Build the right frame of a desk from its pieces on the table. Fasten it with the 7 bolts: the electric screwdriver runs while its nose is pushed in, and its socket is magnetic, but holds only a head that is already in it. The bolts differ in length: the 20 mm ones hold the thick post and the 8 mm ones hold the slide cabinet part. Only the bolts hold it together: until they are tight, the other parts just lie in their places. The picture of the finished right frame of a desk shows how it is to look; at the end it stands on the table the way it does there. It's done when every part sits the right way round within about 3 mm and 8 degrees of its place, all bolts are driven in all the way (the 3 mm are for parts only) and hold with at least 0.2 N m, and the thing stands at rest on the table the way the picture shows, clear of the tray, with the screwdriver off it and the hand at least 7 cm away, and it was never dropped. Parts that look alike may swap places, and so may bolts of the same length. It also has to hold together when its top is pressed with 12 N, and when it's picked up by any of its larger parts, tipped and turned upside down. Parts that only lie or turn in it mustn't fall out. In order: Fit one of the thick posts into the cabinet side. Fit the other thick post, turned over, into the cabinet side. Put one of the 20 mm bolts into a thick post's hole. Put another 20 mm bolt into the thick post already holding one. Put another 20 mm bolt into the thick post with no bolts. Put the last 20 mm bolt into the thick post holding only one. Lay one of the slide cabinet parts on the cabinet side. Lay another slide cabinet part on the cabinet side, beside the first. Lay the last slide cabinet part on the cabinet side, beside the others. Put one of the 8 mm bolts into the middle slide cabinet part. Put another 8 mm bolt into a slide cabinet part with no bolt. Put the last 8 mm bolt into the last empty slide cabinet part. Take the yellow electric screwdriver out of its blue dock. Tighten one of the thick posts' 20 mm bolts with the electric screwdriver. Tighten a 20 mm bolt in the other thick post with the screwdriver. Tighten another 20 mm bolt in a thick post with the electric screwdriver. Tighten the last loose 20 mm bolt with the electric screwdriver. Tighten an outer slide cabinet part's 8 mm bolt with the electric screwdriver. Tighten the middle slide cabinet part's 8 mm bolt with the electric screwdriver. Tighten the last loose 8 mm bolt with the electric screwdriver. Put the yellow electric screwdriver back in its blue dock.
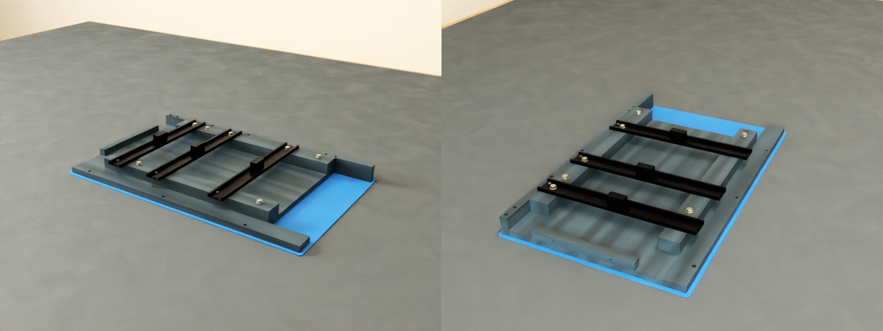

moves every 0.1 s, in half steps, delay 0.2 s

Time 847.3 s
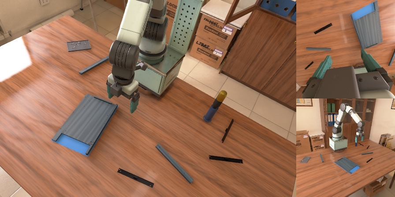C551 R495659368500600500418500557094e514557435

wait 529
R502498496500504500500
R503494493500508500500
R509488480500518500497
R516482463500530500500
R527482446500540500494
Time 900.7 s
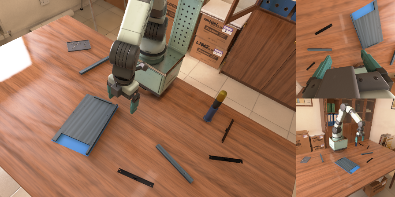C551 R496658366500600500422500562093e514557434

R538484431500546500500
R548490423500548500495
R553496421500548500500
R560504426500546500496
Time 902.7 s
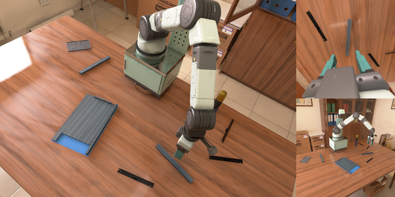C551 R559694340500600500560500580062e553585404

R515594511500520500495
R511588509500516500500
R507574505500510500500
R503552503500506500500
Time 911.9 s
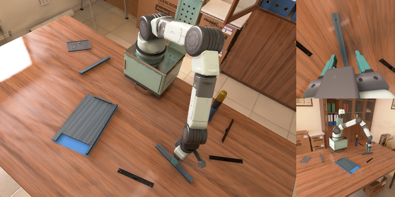C551 R563722343500600500573500568060e559601396

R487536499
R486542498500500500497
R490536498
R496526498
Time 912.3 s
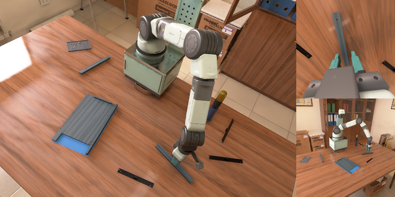C551 R561728343500600500573500568034e558606393

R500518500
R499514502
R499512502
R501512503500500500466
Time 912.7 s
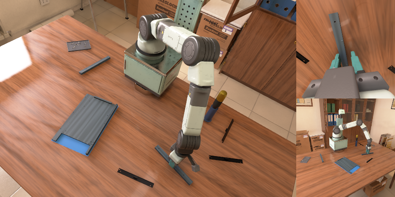C551 R560732342500600500573500568034e558609392

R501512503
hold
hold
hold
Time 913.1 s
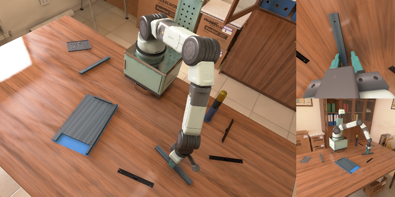C551 R559732342499600499573502568028e558609392

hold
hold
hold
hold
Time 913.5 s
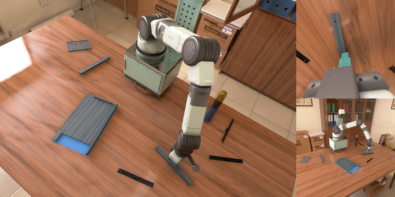C551 R559732342499600499573501568000e558609392

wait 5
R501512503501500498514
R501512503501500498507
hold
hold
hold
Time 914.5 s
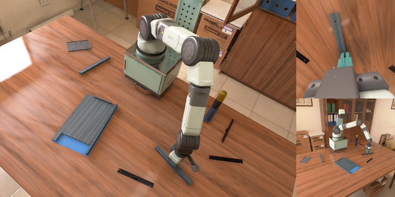C551 R560732342500600500573500568010e557609392

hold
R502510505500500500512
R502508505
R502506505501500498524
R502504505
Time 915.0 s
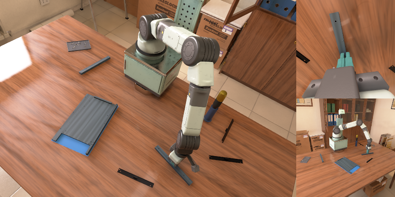C551 R559732342499600499573501568005e558608392

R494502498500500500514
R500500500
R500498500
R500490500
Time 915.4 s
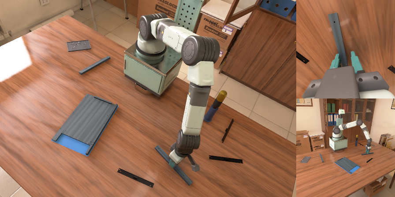C551 R560732342500600500573500568034e557608392

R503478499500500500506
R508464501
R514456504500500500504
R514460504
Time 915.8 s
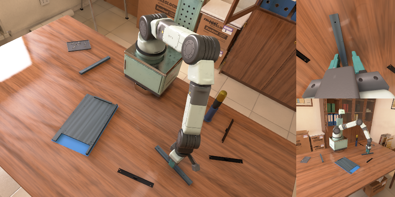C551 R560729342500600500573500568040e558605393

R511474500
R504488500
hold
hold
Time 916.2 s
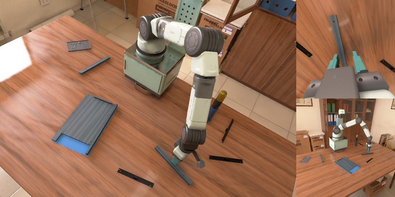C551 R563722343500600500573500568044e559601396

R500500500
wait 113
R498504499500500500496
R493512497
R488524493500502500490
R483536488
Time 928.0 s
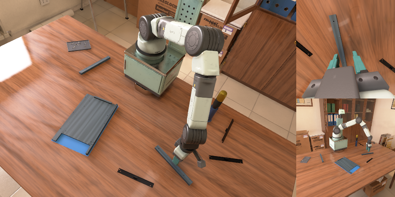C551 R562722343500600500573500568044e559602395

R483540488
R486536492
R495526496
R498518499
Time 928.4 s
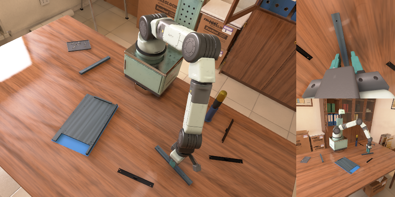C551 R559730340500600500574500567034e557608392

R500512500
R500508500
hold
R500502500
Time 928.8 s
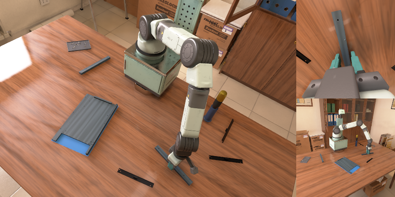C551 R558733340500600500574500567034e557610391

R500502500500500500466
hold
hold
hold
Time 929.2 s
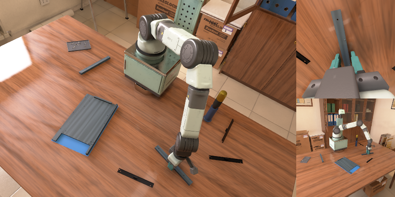C551 R558734340500600500574500567023e557611391

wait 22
R500498500
R499492502
R495482502500496500500
R481468505500486500500
R463460510500478500500
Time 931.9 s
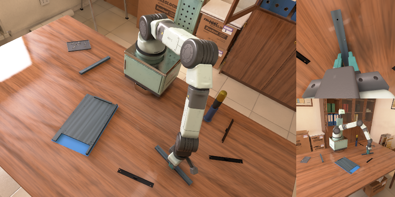C551 R558733341500600500574500567020e556609391

R439458520500468500500
R423460528500462500500
R410468533502460501500
R407476539502462501500
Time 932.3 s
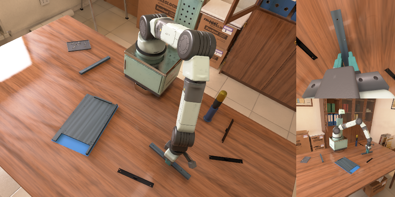C551 R549725344500600499560501580020e547599393

R403482544500462500500
R404484546500462500500
R405488549502462501500e412470513
R405490551502462501500
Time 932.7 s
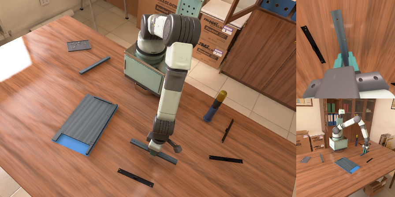C551 R529720352500600499535501594020e531590395

R405490551500462500500
R406490553500460500500
R406490553500460500500
R406492553500458500500
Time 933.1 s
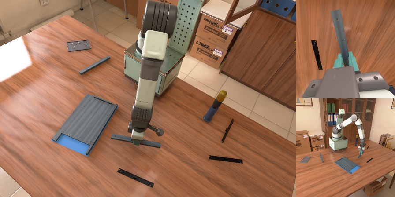C551 R509717363500600500507501600020e512585399

R406496551502458501500
R403498550502456501500
R404498546500456500500
R399500548500456500500
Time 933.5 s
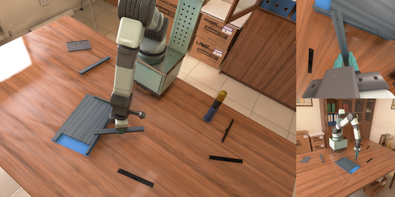C551 R489716374500600500476500597020e495582406

R402502545500454500500
R402506545500454500500
R406508542500456500500
R405510544502454501500
